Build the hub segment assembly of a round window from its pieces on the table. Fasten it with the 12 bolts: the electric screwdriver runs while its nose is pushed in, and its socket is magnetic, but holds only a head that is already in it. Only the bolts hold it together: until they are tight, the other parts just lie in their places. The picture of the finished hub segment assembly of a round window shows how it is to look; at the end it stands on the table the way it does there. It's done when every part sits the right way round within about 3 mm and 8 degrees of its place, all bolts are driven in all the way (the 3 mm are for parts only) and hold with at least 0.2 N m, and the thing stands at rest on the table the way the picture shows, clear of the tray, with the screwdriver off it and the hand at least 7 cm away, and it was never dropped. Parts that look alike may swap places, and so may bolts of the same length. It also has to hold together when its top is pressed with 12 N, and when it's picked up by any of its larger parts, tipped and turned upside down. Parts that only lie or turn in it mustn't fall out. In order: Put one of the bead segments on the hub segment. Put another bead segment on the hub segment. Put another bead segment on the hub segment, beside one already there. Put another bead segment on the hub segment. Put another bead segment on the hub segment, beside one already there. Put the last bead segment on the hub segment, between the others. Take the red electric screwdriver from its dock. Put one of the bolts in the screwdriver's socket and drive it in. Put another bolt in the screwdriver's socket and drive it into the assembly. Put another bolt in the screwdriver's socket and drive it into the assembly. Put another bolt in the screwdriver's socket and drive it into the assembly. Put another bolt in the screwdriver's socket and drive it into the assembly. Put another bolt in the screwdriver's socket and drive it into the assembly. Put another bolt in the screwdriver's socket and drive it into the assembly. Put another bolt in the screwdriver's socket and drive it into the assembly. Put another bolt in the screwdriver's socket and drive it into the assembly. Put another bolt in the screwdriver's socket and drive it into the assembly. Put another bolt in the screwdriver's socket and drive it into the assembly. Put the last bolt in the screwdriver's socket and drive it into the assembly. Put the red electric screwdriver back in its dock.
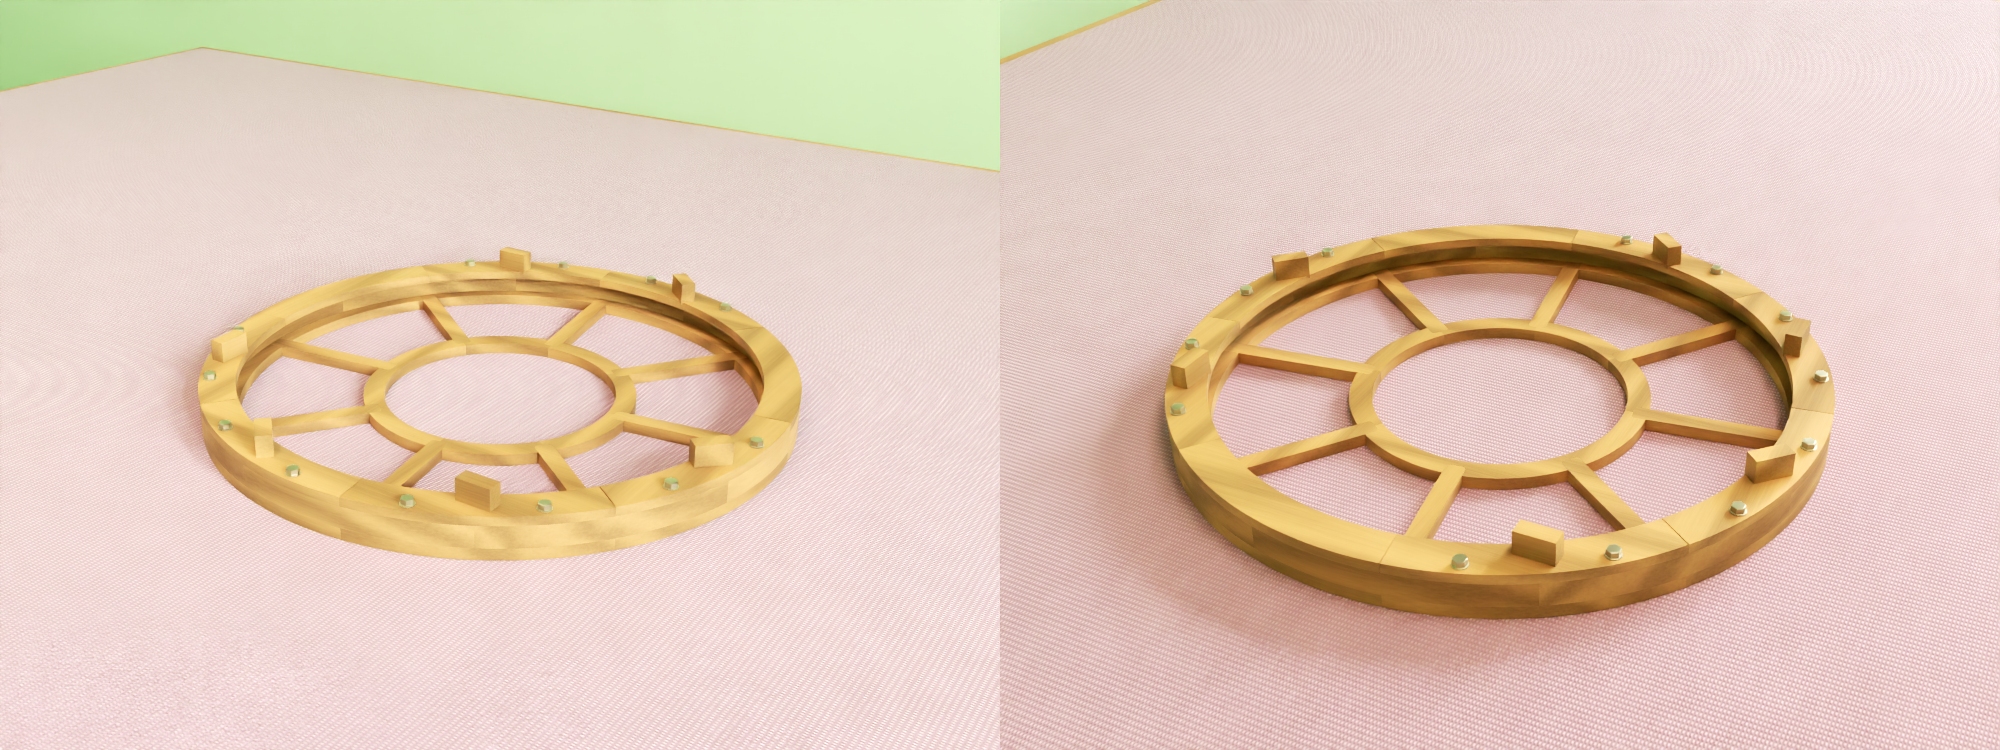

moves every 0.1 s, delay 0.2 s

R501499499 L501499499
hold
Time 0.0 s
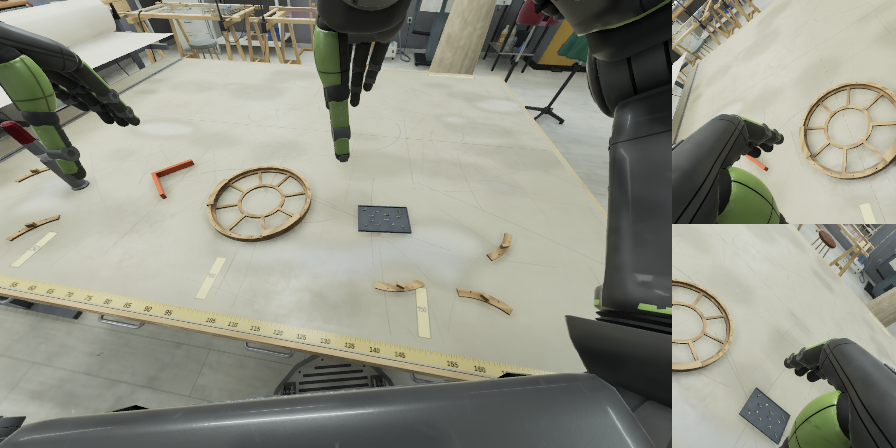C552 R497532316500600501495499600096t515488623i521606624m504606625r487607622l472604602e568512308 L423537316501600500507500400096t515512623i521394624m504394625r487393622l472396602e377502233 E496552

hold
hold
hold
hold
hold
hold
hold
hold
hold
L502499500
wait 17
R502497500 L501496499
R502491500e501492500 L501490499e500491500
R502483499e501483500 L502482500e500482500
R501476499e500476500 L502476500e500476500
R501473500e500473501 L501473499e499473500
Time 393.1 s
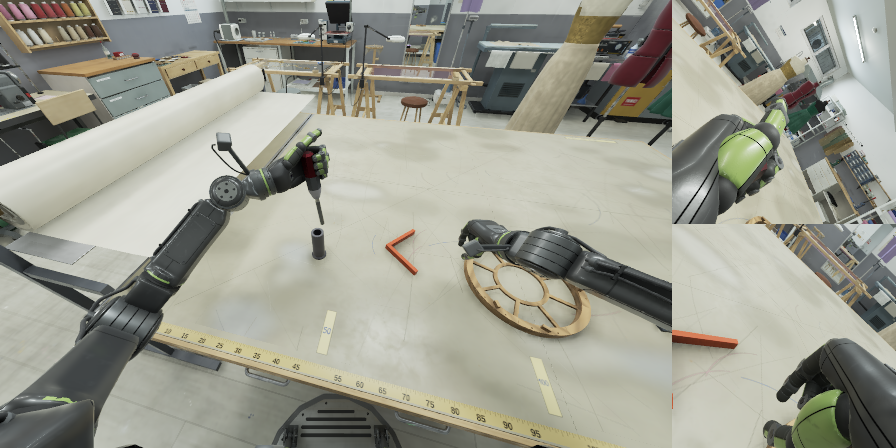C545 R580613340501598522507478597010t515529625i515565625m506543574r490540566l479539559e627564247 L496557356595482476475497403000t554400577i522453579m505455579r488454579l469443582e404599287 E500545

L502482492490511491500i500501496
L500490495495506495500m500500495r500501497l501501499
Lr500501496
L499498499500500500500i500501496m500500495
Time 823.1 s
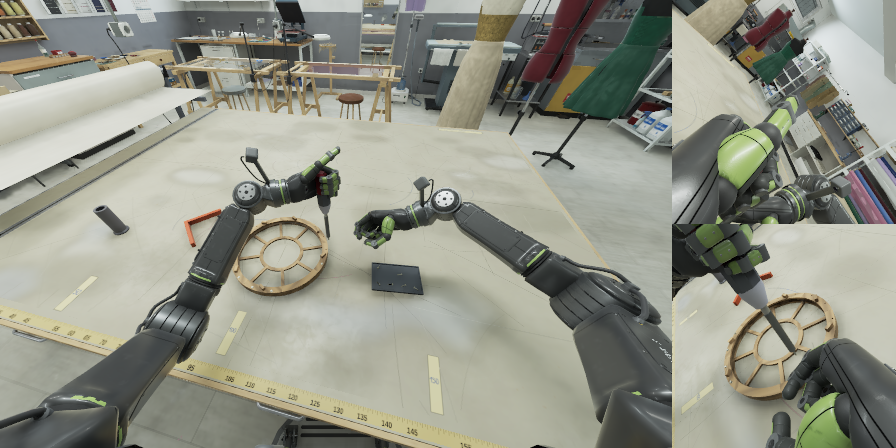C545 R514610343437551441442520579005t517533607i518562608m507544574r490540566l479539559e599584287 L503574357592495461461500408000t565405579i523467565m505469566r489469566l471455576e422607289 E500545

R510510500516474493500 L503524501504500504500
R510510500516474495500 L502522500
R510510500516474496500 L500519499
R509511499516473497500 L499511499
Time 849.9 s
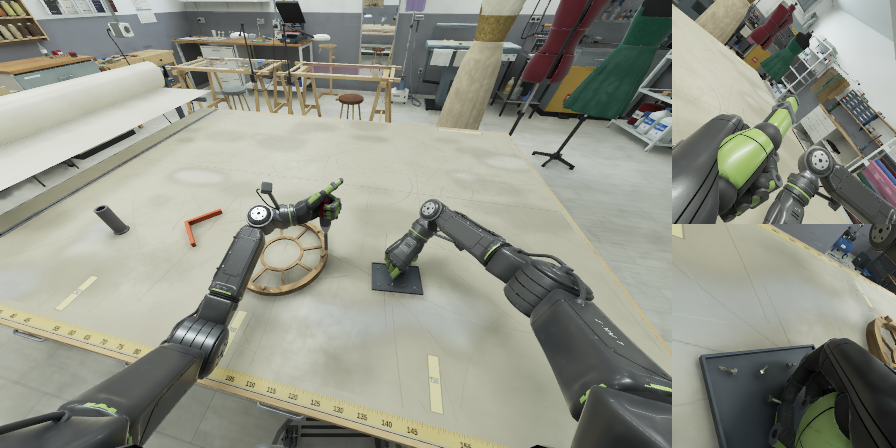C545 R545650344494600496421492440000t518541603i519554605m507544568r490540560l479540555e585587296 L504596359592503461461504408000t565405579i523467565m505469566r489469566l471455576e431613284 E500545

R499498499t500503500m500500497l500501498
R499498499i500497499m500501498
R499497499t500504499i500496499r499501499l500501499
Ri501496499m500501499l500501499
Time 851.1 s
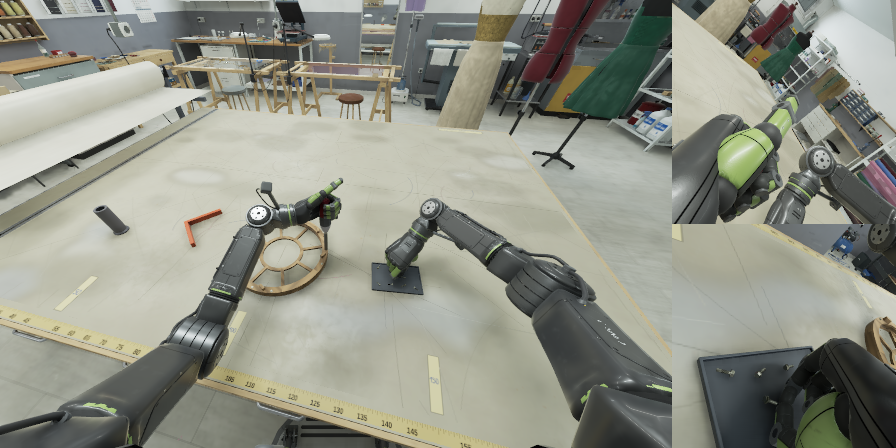C545 R545649344494600496421492440000t518541605i519552607m507545563r490543556l478542551e586586295 L504596359592503461461503408000t565405579i523467565m505469566r489469566l471455576e431613284 E500545

L500499499
R500500499
R500502499
R500503499
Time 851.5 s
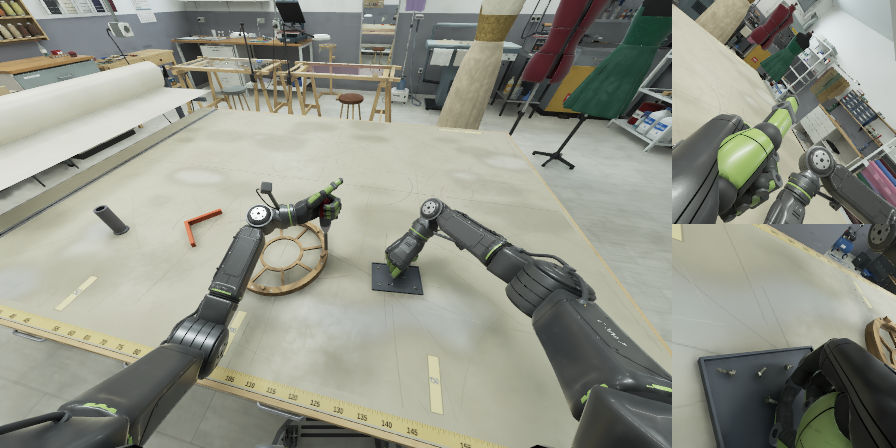C545 R545649344494600496421492440000t518541606i519552607m507545563r490543556l478542551e586586295 L504596359592503461461503408000t565405579i523467565m505469566r489469566l471455576e431613284 E500545

hold
hold
R499501499
R499500499
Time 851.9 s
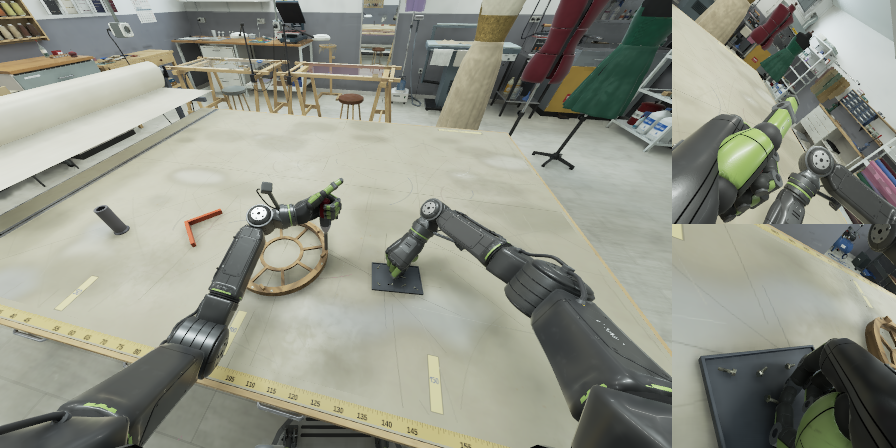C545 R545649344494600496420492440000t518541605i519552607m507545563r490543556l478542551e585587295 L504596359592503461461503408000t565405579i523467565m505469566r489469566l471455576e431613284 E500545

hold
R500499499
R500498498
hold
R500497499
R500494500
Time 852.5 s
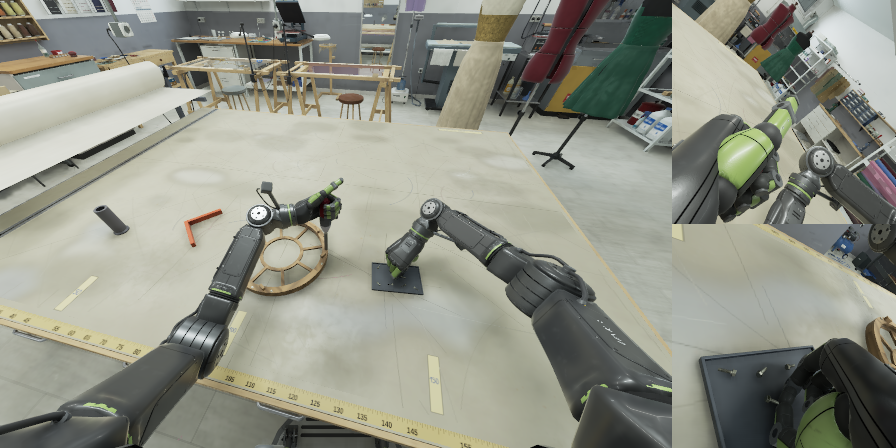C545 R545649344494600496421492440000t518541606i519552607m507545563r490543556l478542551e586587295 L504596359592503461461503408000t565405579i523467565m505469566r489469566l471455576e431613284 E500545

R499490499
R499488499
R500487499
R500489499
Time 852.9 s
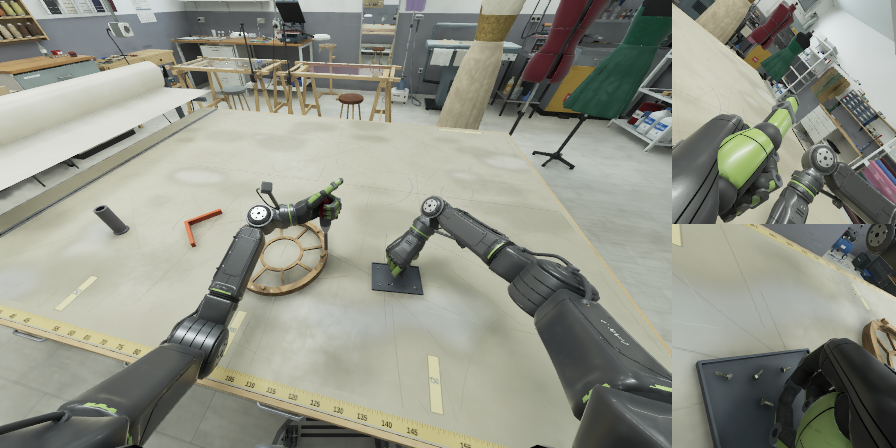C545 R545646344494600496421492440000t518541606i519552607m507545563r490543556l478542551e586586295 L504596359592503461461503408000t565405579i523467565m505469566r489469566l471455576e431613284 E500545

hold
hold
hold
R499498499
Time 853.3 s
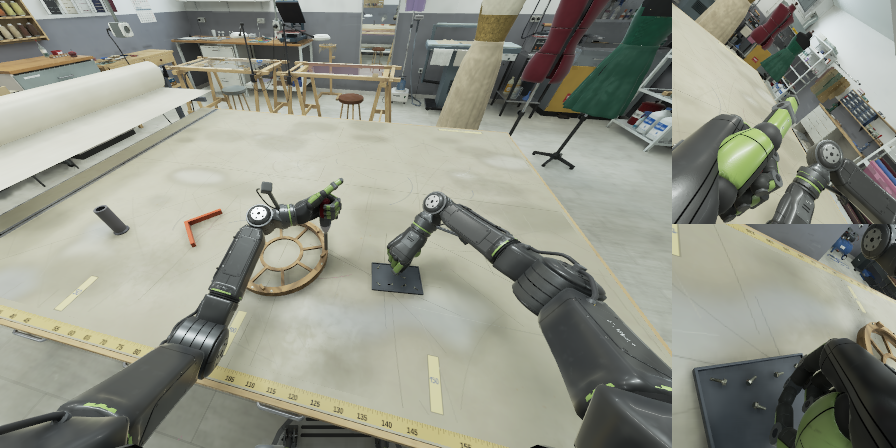C545 R545643344494600496421492440000t518541606i519552607m507545563r490543556l478542551e588585295 L504596359592503461461503408000t565405579i523467565m505469566r489469566l471455576e431613284 E500545

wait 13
Rt501505497i501496498m500500501r500500501
Rt500500499i500500499m500499505r500499502l501498502
Rt500495500i499506500m500499509r500498505l501498505
Rt500494501i499507501m499501508r500498509l501498508
Ri499506501m499500504l500499506
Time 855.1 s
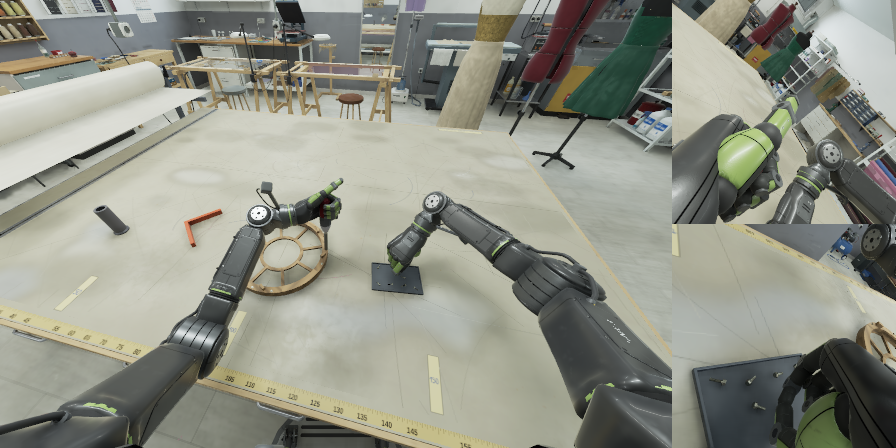C545 R545643344494600496421492440000t518541606i520552607m507545564r490543557l479541551e588585295 L504596359592504461461503408000t565405579i523467565m505469566r489469566l471455576e431613284 E500545

Rm500500502
R497498502500501500500m500500502l500500501
R492496507m500500502l500500501
R491495508r500499501
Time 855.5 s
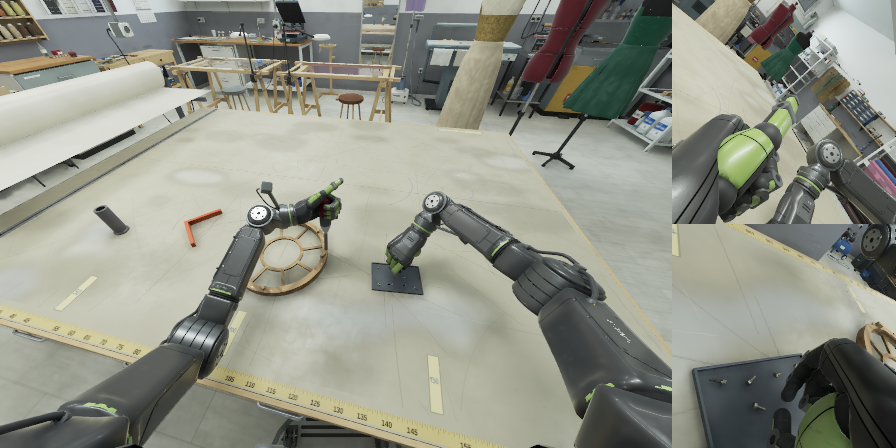C545 R545643344494600496420492440001t518535607i518559608m506544572r490541565l479539559e587585295 L504596359592504461461503408000t565405579i523467565m505469566r489469566l471455576e431613284 E500545

R495497504m500499501
hold
hold
hold
